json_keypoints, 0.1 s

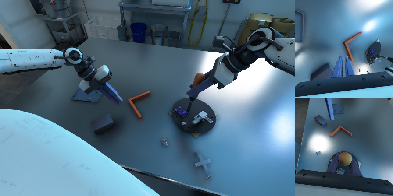R 568 106 933, -4 50 -87, 100 9 0, 34. L 421 386 837, 24 -46 -86, 64 -59 49, 9. Base. Head 33 47. Camera 137 43 1318, 57 37 -74, 54 -84 0
{"right": {"points": [573.3, 46.5, 1037.1, 541.6, 103.9, 933.1, 595.3, 108.7, 933.4]}, "left": {"points": [391.8, 441.0, 939.9, 430.1, 377.7, 844.2, 411.2, 394.8, 829.8]}, "base": [0.0, 0.0, 0.000], "head": [0.571, 0.829]}

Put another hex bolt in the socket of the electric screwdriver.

{"right": {"points": [573.2, 46.2, 1038.3, 558.4, 105.2, 934.3, 578.4, 107.0, 934.4]}, "left": {"points": [390.2, 460.3, 943.8, 432.7, 405.6, 844.7, 408.5, 417.3, 832.3]}, "head": [0.569, 0.829]}
